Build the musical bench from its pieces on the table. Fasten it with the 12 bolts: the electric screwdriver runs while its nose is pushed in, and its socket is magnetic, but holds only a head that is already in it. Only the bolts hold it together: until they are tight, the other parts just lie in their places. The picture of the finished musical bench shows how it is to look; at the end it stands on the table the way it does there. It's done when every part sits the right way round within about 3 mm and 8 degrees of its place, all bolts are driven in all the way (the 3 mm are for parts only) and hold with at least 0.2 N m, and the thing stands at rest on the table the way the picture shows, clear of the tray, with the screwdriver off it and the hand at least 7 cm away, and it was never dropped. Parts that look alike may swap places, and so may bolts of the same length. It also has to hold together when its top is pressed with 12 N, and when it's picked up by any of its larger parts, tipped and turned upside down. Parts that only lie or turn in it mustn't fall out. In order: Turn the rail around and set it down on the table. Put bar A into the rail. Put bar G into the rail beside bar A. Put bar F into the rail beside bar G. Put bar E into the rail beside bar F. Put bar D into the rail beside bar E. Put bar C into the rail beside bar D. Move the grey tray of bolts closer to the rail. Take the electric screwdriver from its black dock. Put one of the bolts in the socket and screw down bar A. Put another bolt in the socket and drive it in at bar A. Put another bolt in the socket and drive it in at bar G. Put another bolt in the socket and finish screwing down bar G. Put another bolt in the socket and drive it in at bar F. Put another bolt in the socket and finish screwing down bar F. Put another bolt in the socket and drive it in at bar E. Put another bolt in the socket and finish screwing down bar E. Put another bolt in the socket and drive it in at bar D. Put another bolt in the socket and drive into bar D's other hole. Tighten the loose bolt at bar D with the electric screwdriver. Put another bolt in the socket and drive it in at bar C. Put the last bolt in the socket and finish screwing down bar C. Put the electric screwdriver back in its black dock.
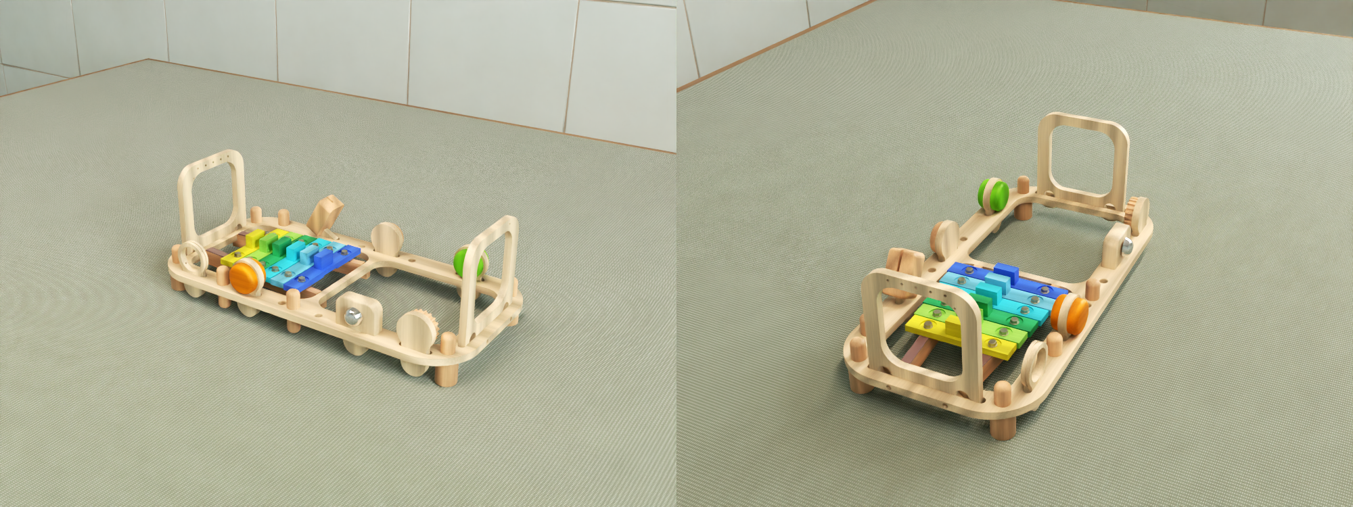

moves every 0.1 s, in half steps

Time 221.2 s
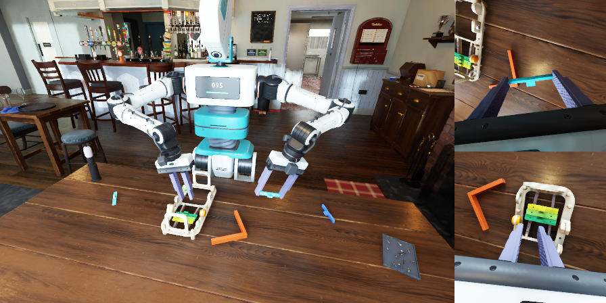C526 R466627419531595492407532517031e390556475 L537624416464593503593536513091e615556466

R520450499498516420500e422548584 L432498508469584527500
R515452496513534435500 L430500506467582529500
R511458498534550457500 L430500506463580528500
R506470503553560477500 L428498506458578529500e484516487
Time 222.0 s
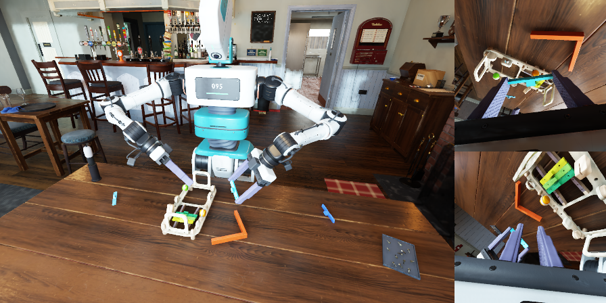C526 R469612420569571485480538590030e376560489 L504622424436575514515531406091e607567461

R505476519559560488500 L408498512453558526500
R508474526550552491497 L405498512462540520500
R519488522532532493500 L417498508478522512500
R531512509 L438500505493508505500
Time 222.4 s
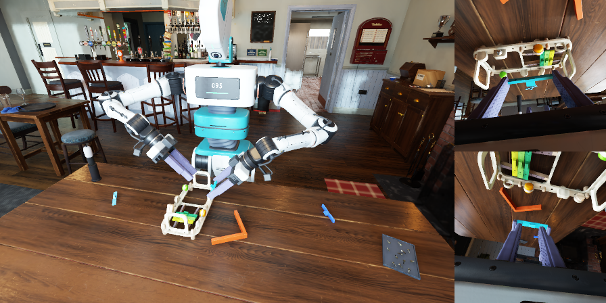C526 R471608425568572485518503598035e374556491 L485622427430569517480503402091e597574456

R536530500 L465500502
R533534496502500500500e520508477
R523522498 L500500500
hold
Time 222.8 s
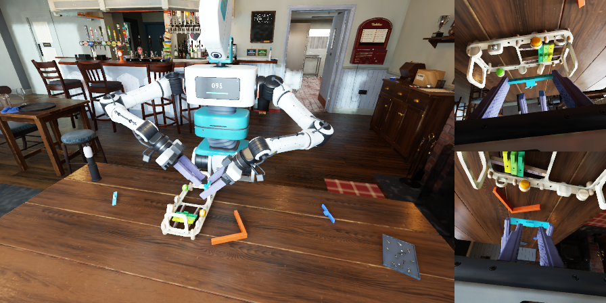C526 R478614425568572486518501598032e378558486 L481622427429569517479502402091e593575454

hold
R500500500
hold
hold
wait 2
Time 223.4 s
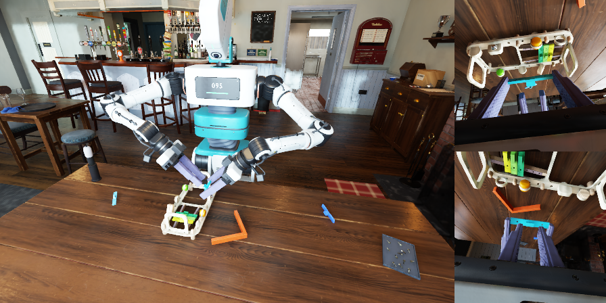C526 R478614425568572486519501598032e378558486 L481622427429569517479502402091e593575454

R504506499
R509514495
R513518496500498500500
R513514498
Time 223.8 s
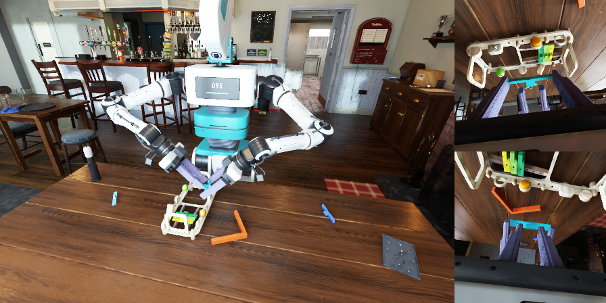C526 R480617424568572487518501598032e380559485 L481622427429569517479502402091e593575454

R511512498
R513512498
R508508499
R502502498
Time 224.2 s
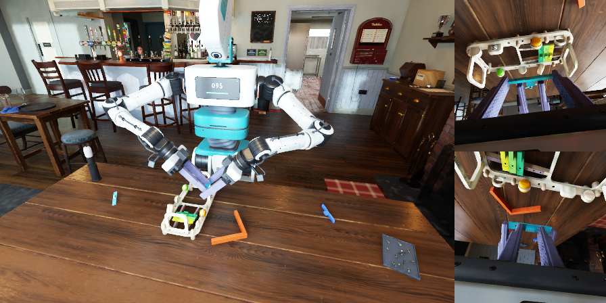C526 R482619424568572487518501598032e381560484 L481622427429569517479502402091e593575454

hold
hold
hold
R500500500500500500468
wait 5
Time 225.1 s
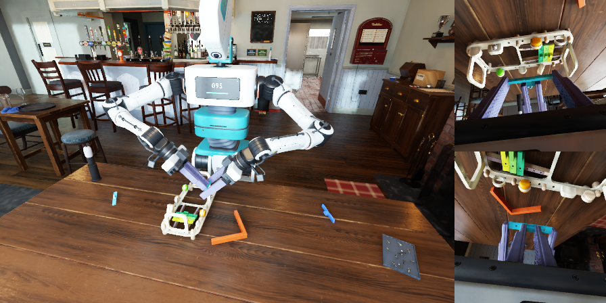C526 R482619424568572487518501598017e381561484 L481622427429569517479502402091e593575454

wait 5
L500500500500500500519
hold
hold
hold
hold
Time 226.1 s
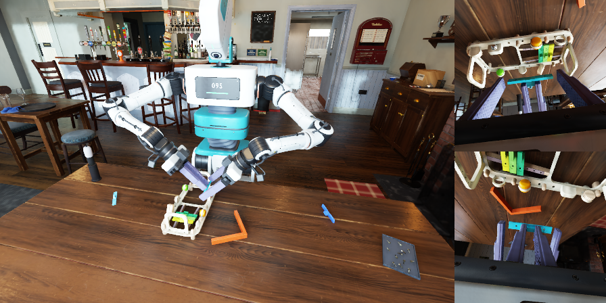C526 R482619424568572487518501598017e381560484 L481622427429569517479502402110e593575454

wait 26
L502498500
R492494501 L517484497
R484494501 L534468494
R472516499 L544466493
